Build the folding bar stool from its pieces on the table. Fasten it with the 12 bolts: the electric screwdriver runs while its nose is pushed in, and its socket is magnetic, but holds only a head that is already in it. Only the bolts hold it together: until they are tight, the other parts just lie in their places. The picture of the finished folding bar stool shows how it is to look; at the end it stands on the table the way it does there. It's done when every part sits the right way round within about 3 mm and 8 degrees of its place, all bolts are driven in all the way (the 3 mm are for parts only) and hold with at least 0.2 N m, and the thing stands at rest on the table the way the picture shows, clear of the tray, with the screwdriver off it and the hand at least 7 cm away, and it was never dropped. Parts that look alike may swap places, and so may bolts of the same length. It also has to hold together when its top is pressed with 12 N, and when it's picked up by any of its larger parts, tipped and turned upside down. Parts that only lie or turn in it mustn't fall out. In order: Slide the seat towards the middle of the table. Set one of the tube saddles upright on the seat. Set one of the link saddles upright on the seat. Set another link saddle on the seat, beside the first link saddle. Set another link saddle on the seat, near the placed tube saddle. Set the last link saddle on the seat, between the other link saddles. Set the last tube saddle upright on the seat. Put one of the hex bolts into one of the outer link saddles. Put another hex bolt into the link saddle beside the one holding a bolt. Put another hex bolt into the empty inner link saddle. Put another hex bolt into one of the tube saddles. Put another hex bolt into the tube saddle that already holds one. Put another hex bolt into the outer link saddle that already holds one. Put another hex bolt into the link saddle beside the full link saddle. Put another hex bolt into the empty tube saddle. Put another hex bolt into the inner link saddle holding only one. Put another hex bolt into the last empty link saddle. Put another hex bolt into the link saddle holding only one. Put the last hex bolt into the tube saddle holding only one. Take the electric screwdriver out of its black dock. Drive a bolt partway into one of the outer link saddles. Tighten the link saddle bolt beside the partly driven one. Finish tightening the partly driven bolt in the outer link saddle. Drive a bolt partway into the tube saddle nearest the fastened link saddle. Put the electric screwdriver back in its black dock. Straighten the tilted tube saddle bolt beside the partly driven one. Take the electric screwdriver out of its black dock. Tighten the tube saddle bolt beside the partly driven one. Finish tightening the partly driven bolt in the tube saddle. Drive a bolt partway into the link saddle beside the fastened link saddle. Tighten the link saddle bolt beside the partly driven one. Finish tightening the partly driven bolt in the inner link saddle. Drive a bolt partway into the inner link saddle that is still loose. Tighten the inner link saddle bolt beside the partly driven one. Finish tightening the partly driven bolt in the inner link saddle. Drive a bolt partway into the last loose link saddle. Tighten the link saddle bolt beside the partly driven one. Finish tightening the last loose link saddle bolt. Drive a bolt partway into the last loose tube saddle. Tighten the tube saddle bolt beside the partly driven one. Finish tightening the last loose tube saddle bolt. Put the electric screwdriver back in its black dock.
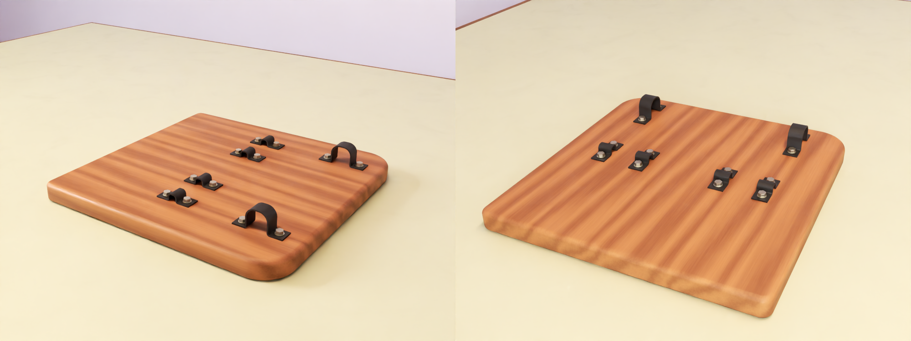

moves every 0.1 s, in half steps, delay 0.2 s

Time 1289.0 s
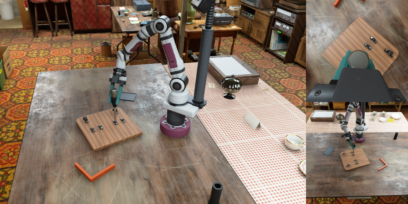C532 R450697556482586453407500535032

hold
hold
hold
hold
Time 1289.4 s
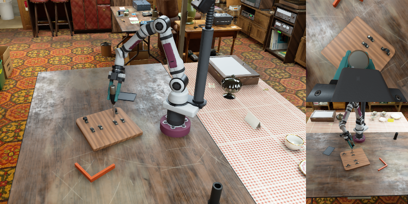C532 R449695559482586453407500535032

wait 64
R496502501500500498500
R482510498505500489500
R472516496507500479500
R469518493507500477500
R471520494507500477500
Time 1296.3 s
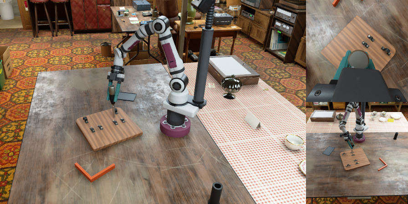C532 R447696558485588454407503535032

R475518494507500479500
R479516495506500481500
R489510495
R497506497
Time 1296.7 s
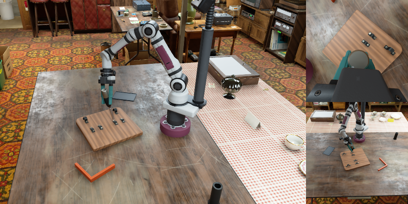C532 R441700557502591459408518536032

R500502500500502500500
hold
hold
hold
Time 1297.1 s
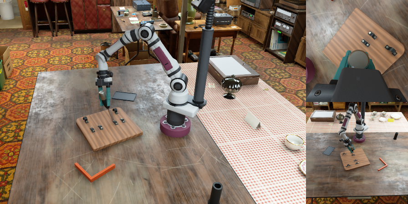C532 R440702557506592460409521536032

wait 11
R502498500
R504498501
hold
hold
hold
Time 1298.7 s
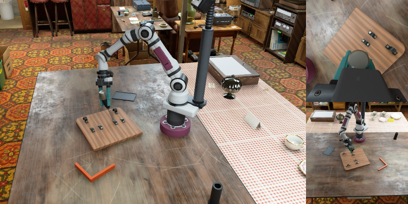C532 R440702557506592460409521537032

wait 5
R502504500
R502510500
hold
hold
hold
